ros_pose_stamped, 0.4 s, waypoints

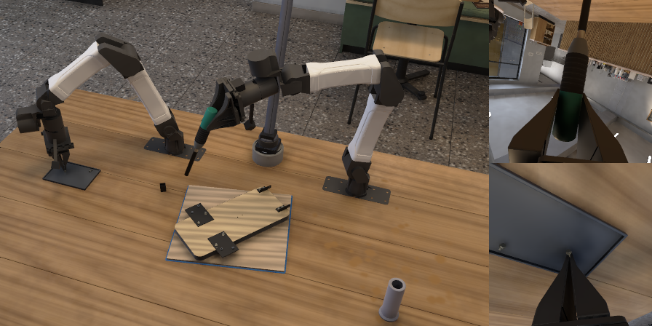R 276 -577 16, -14 -11 -98, 64 -77 0, 1. L 280 -86 304, 66 -72 -21, 72 68 -9, 30. Camera 1355 363 1150, -73 -24 -64, -32 95 1
right_pose: {position: {x: 0.2762, y: -0.5773, z: 0.0160}, orientation: {x: 0.937, y: 0.337, z: -0.084, w: 0.030}}
right_gripper: {position: 0.0015}
left_pose: {position: {x: 0.2800, y: -0.0861, z: 0.3036}, orientation: {x: 0.281, y: 0.726, z: -0.281, w: 0.561}}
left_gripper: {position: 0.0297}

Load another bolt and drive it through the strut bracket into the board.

right_pose: {position: {x: 0.2752, y: -0.5750, z: 0.0192}, orientation: {x: 0.937, y: 0.337, z: -0.084, w: 0.025}}
right_gripper: {position: 0.0000}
left_pose: {position: {x: 0.2800, y: -0.0862, z: 0.3037}, orientation: {x: 0.282, y: 0.726, z: -0.281, w: 0.561}}
left_gripper: {position: 0.0197}
